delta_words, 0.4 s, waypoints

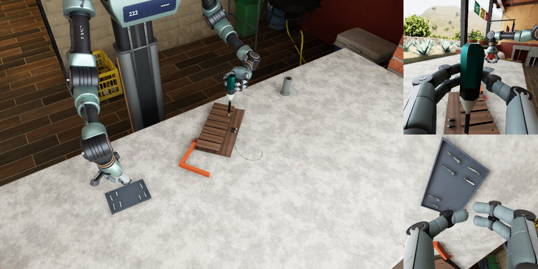R -299 894 672, 3 97 23, -88 -8 47, 6, tips 0 -12 130, 12 11 131, -12 11 131. L 124 761 1062, -46 -6 -89, -89 -1 46, 27, tips 0 23 145, 12 -21 147, -12 -21 146. Base. Camera 964, 0 70 71, 100 0 0

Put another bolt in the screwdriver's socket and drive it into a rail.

R left 13 down 23 near 9 tipnear 1 cw 2 tipleft 3 open 1t500500500i500500500m500499500 L up 1 tipaway 0 close 15t500474489i500523491m500521492 B500500500
